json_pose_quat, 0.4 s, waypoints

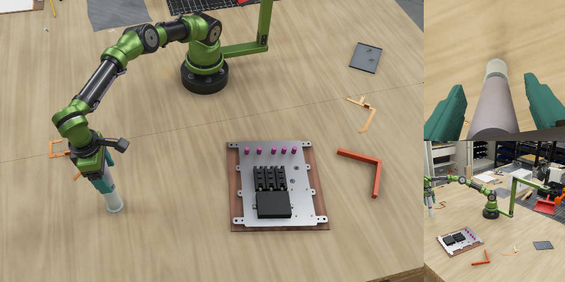R 442 -360 155, 3 15 -99, 99 -16 1, 70. Camera 1047 -240 1033, -59 15 -79, 24 97 0
{"arm": {"position": [0.442, -0.360, 0.155], "rotation": [0.047, -0.760, -0.646, -0.060], "gripper": 0.070}}

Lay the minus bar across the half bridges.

{"arm": {"position": [0.442, -0.314, 0.173]}}
